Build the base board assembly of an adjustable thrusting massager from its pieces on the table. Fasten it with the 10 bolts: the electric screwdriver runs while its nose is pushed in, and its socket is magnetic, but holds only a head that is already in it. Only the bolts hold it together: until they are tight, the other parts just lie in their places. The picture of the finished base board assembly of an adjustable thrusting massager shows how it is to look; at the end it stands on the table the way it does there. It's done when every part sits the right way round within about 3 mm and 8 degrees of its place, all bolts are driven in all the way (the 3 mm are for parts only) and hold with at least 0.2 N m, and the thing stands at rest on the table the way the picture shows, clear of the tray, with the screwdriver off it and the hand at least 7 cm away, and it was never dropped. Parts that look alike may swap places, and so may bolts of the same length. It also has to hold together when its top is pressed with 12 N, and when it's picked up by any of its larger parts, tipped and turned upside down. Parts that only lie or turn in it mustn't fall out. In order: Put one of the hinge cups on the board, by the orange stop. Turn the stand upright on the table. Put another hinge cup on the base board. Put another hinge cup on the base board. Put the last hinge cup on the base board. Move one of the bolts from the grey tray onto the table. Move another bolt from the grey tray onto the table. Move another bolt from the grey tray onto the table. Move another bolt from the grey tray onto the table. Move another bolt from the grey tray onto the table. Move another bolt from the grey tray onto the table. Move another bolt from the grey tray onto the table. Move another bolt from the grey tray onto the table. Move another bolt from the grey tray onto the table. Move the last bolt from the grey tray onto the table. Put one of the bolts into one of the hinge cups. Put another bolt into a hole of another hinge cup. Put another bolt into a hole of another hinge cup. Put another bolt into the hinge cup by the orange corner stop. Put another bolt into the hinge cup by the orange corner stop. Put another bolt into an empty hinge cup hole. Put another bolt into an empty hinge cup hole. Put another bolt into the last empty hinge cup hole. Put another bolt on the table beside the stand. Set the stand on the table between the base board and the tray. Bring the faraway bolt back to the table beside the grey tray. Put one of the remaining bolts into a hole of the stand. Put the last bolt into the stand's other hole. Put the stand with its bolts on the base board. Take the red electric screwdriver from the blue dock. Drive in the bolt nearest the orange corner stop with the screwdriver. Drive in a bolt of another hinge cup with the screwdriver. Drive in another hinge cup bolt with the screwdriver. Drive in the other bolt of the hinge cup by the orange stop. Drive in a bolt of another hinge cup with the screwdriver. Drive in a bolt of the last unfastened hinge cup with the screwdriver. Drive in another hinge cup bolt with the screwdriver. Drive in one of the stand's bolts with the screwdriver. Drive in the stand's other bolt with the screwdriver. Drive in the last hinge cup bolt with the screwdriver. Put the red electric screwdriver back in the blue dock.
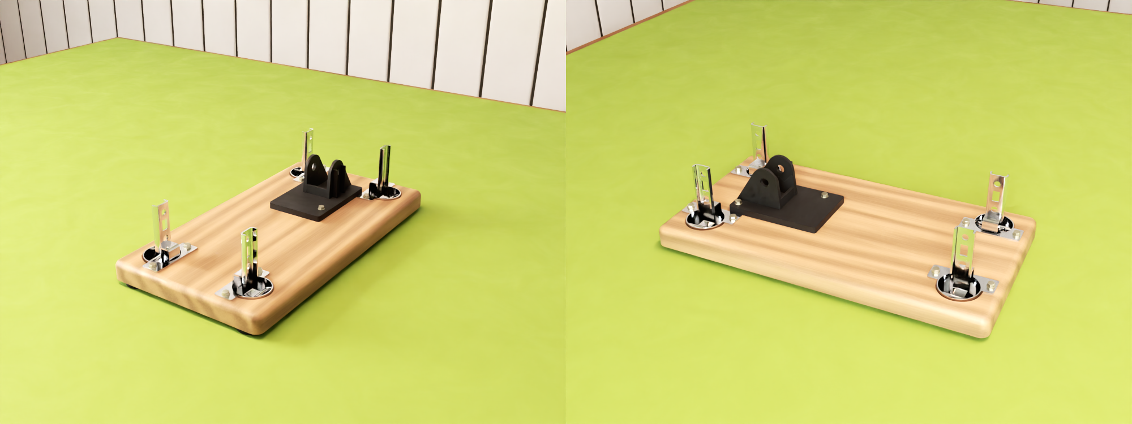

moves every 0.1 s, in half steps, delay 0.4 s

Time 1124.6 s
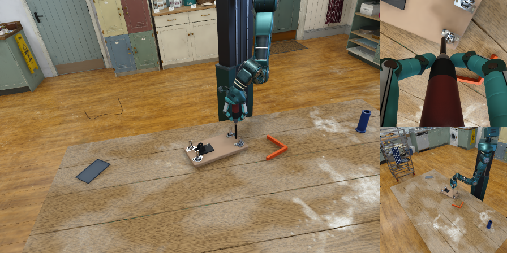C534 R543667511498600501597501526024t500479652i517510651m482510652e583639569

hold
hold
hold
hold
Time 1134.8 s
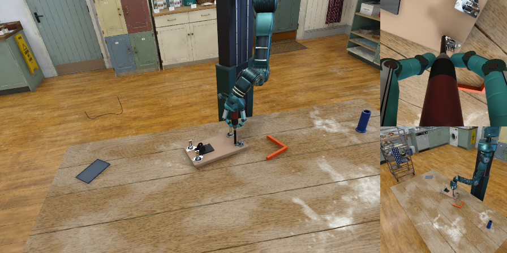C534 R542675513498600501597501525024t500479652i517510651m482510652e584641573

hold
hold
hold
hold
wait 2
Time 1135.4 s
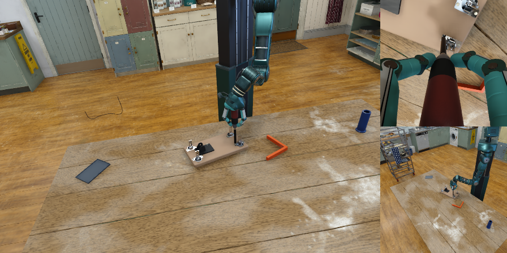C534 R542674513498600501597501525024t500479652i517510651m482510652e584640573

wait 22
R500496500
R500488500
R500480500
R500466500
R502454499
R499452498
R495458497
R479470492
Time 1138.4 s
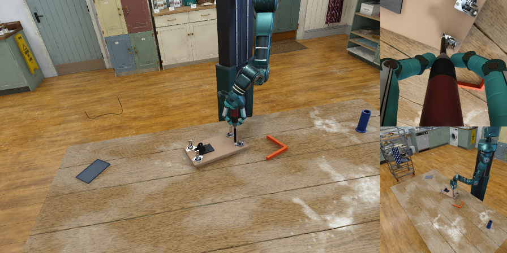C534 R542672513499600501597501525024t500479652i517510651m482510652e584640572

R457480482
R431488473
R412492464
R402492461
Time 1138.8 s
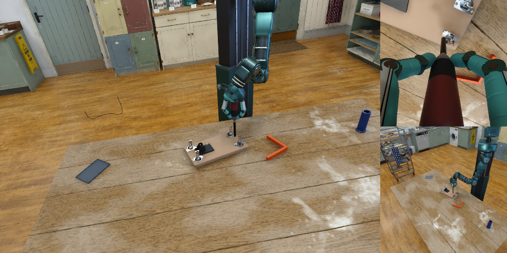C534 R541662512498600501597501525024t500479652i517510651m482510652e582639568

R402492461
R406496459499500502500
R408498459
R417500460
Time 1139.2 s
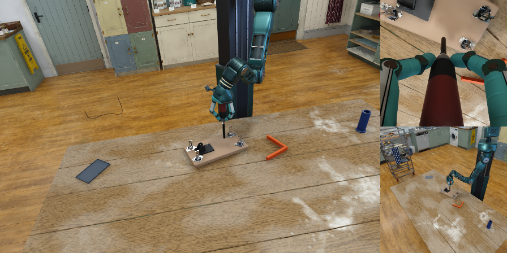C534 R525660506499600502597501525024t500479652i517510651m482510652e574635560

R424502464
R435504472
R445506477
R463508482
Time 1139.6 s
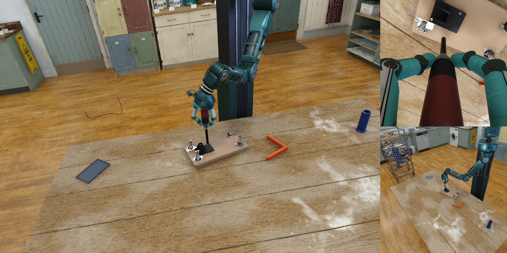C534 R504660497499600502597501525024t500479652i517510651m482510652e562627550

R478512488
R490520495
R498524499
R501528502
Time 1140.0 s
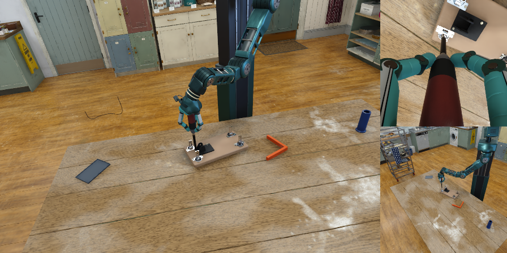C534 R491662491499600502597501525024t500479652i517510651m482510652e552617544

R500528500
R500522500
R500512500
hold
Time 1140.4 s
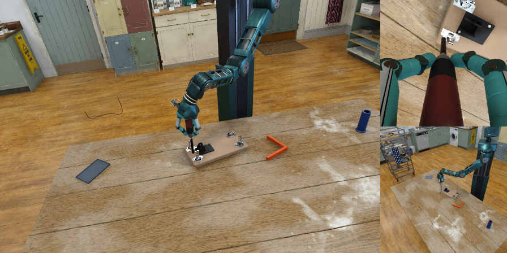C534 R489666490498600502597501525024t500479652i517510651m482510652e550615543

hold
hold
hold
hold
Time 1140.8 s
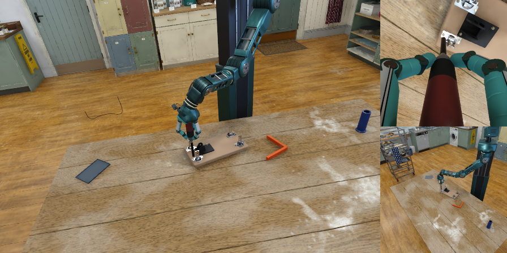C534 R489671490498600501597501525024t500479652i517510651m482510652e550616543

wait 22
R501500502
R495508506
R492514509
R494514506
R498508501
R502504499
R502504499
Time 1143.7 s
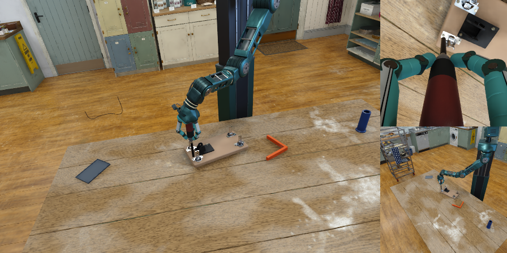C534 R488672490498600501597502525024t500479652i517510651m482510652e550616544

R502504499
R500502500
R500504500
R500504500
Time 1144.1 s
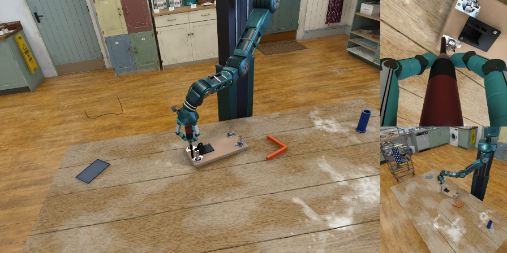C534 R487674491498600501597502525024t500479652i517510651m482510652e550616544

hold
hold
hold
hold
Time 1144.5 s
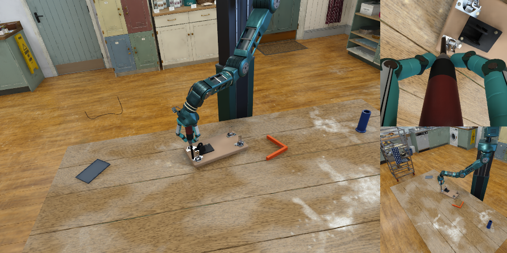C534 R488675491498600501597502525024t500479652i517510651m482510652e550616544

hold
hold
R501504502
R501508502
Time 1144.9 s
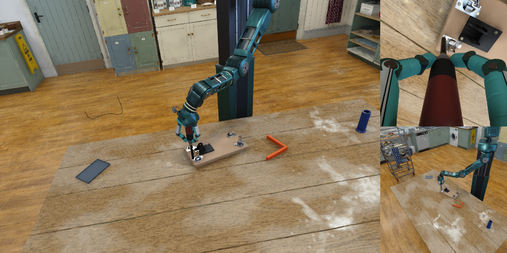C534 R488675490498600501597501525024t500479652i517510651m482510652e550615544

R500510500
hold
R500510500
hold
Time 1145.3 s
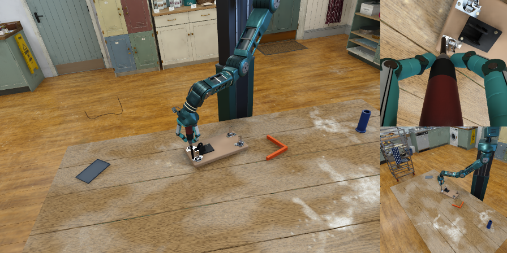C534 R488676491498600501597502525024t500479652i517510651m482510652e550616544

R500510500
R502510501
R502512501
hold
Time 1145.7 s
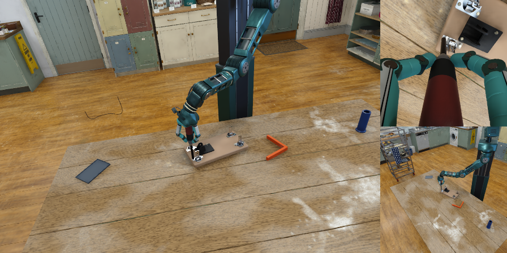C534 R488676491498600501597502525024t500479652i517510651m482510652e550615544

hold
R500512500
hold
R501512502
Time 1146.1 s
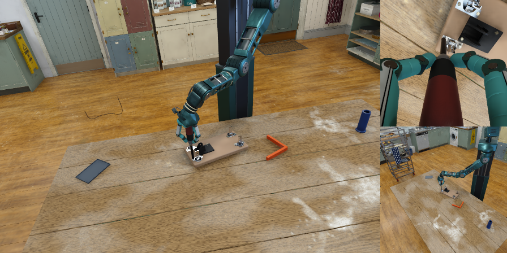C534 R488677491498600501597502525024t500479652i517510651m482510652e550616544

hold
hold
R500512500
R500514500
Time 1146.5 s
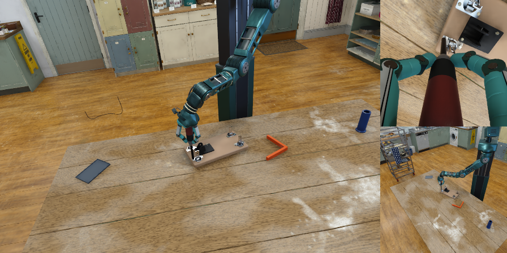C534 R488677491498600501597502525024t500479652i517510651m482510652e550615543

hold
hold
hold
hold
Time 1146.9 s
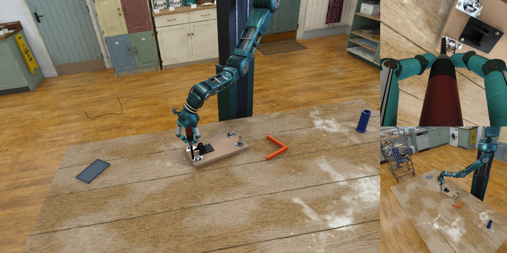C534 R488677491498600501597502526024t500479652i517510651m482510652e550615544

hold
R502514501
hold
hold
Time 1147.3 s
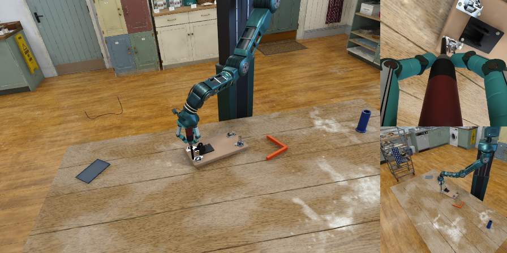C534 R488677490498600501597502526024t500479652i517510651m482510652e550615543

R501514502
hold
hold
R501514502
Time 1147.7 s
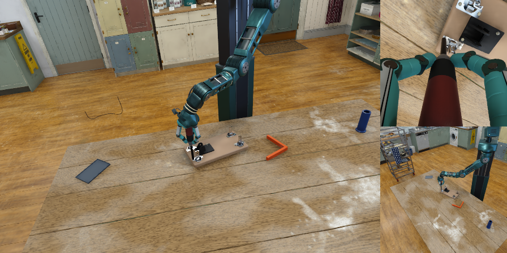C534 R488677491498600501597502525024t500479652i517510651m482510652e550615543

hold
hold
R502514501
hold
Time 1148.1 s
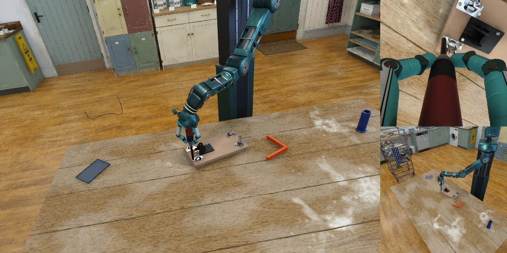C534 R488678491498600501597502525024t500479652i517510651m482510652e550615543

R501514502
R501514502
hold
hold
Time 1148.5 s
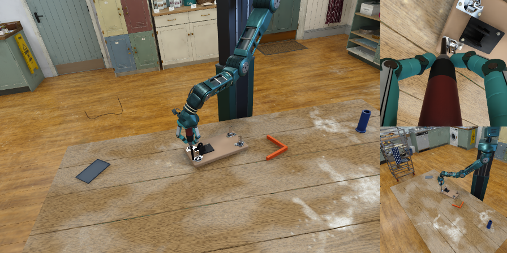C534 R488678490498600501597502525024t500479652i517510651m482510652e550615543

hold
hold
hold
hold
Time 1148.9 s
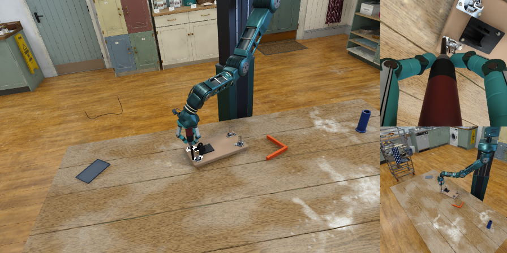C534 R488678491498600501597502526024t500479652i517510651m482510652e550615543

hold
R501510502
R501504502
R501500502
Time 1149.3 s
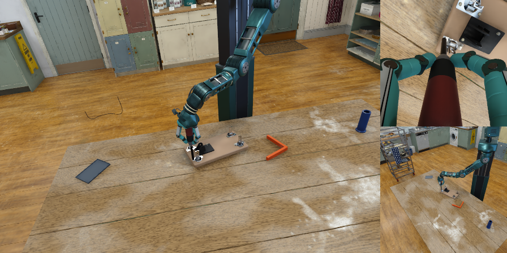C534 R488678490498600501597502525024t500479652i517510651m482510652e550615543

R501500502
R501498502
R501498502
R501496502
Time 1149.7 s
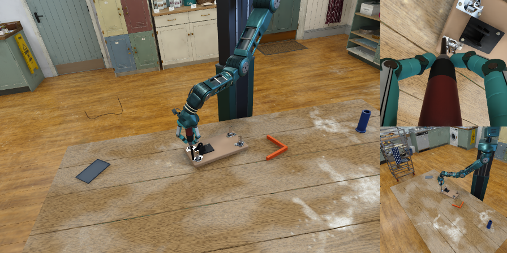C534 R488677491498600501597502525024t500479652i517510651m482510652e550615544

R501492502
R500486500
R500484500
R500488500
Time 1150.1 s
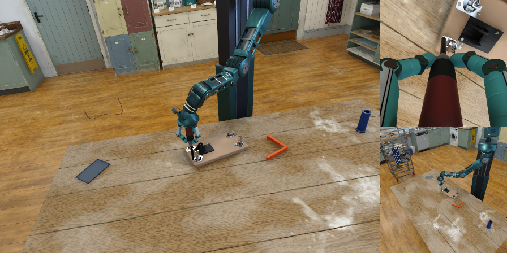C534 R488677491498600501597502525024t500479652i516510651m482510652e550616544

R500494500
hold
hold
hold
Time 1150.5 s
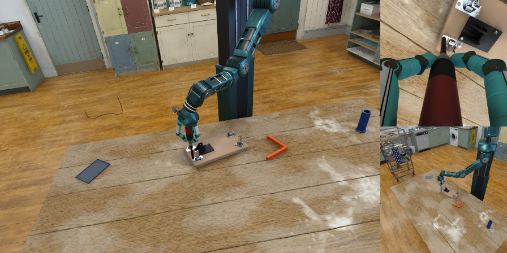C534 R488675491498600501597502525024t500479652i517510651m482510652e550616544

hold
hold
hold
hold
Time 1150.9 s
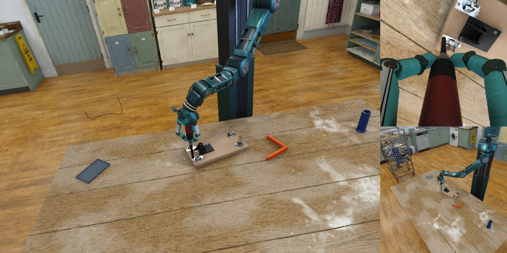C534 R488675491498600501597502525024t500479652i517510651m482510652e550616544

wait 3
R502492501
R502484499
R500474500
R500458500
R499450502
R499454504
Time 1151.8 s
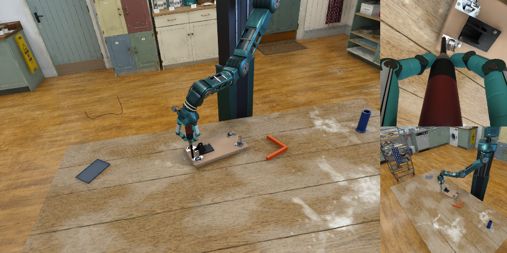C534 R488674491498600501597502525024t500479652i517510651m482510652e550616544

R496464516
R488472531
R482482549
R477494568
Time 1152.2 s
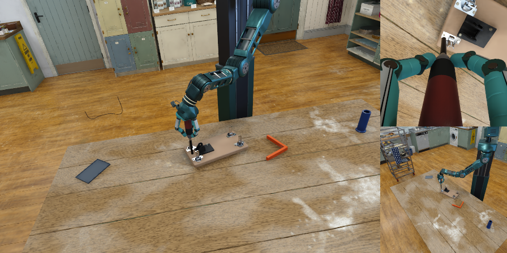C534 R488667491498600501597502525024t500479652i517510651m482510652e550616544

R479506569
R485510548
R491516526
R497522511
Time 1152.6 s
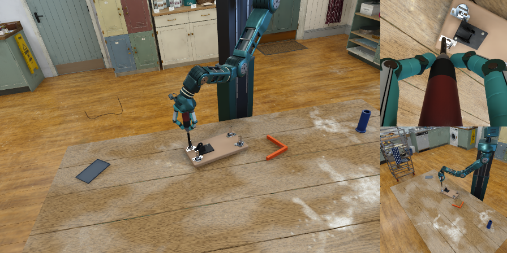C534 R485660497498600501597502525024t500479652i517510651m482510652e549617547

R501526504
R500528500
R500526500
R500518500
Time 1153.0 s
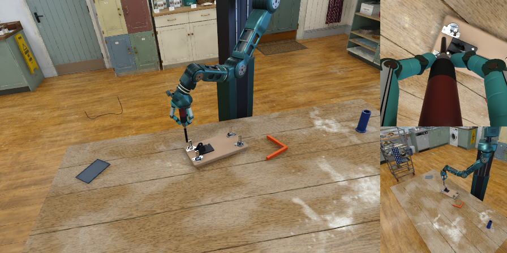C534 R482663508498600501597502525024t500479652i517510651m482510652e549621553

R500510500
hold
hold
hold
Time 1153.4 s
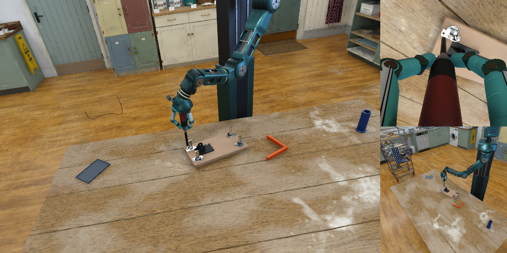C534 R481669508498600501597501525024t500479652i517510651m482510652e549622554

hold
hold
hold
hold
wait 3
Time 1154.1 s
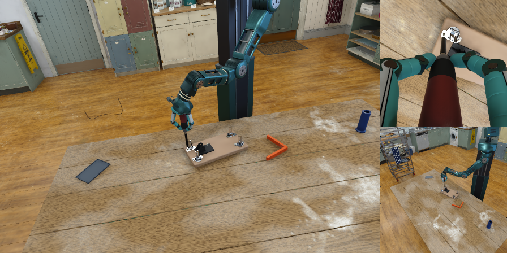C534 R481671508498600501597502525024t500479652i517510651m482510652e549622554

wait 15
R499500502
R494510508
R493516511
R495514506
R500508500
R501504498
R504502499
R502502499
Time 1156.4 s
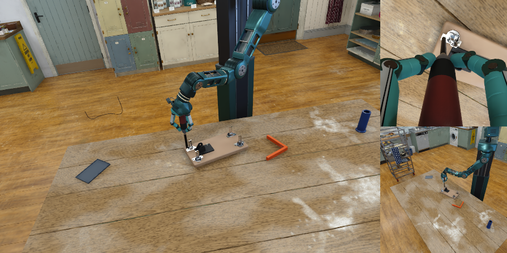C534 R480673510498600501597501525024t500479652i517510651m482510652e549623555

R500504500
R500504500
hold
hold
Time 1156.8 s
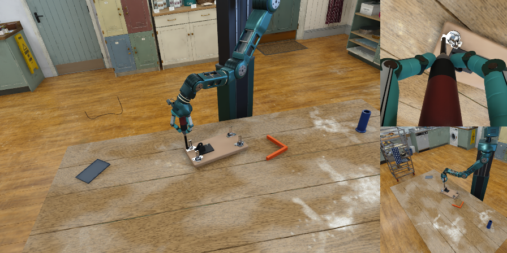C534 R480675509498600501597502525024t500479652i517510651m482510652e549623555

R501502502
hold
hold
hold
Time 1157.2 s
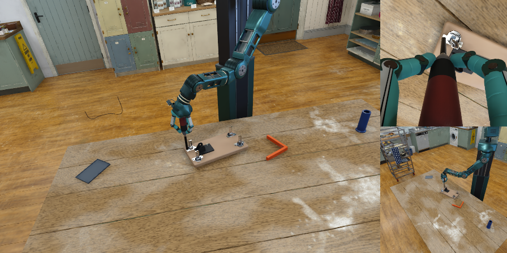C534 R480675509498600501597502525024t500479652i517510651m482510652e549623555

hold
R500506500
R500508500
R500510500
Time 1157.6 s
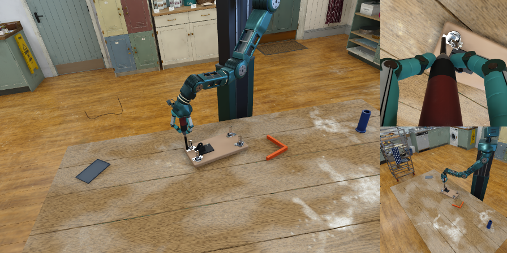C534 R480676509498600501597502525024t500479652i516510651m482510652e549623555

hold
R500510500
hold
R501510502
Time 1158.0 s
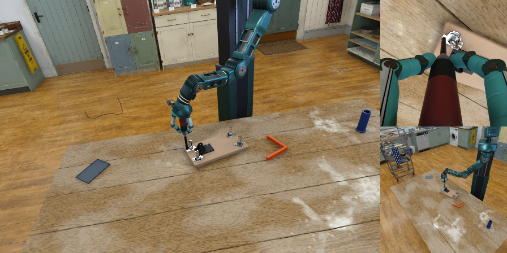C534 R480676509498600501597502525024t500479652i517510651m482510652e549623555

R501512502
hold
hold
R500512500
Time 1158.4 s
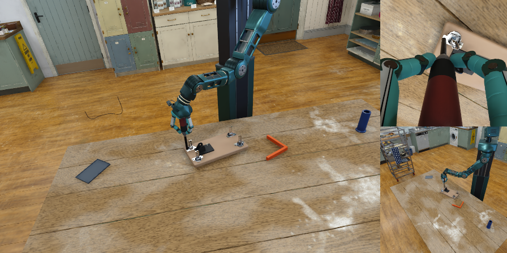C534 R480676509498600501597502525024t500479652i517510651m482510652e549623555

hold
R502512501
R502514501
hold
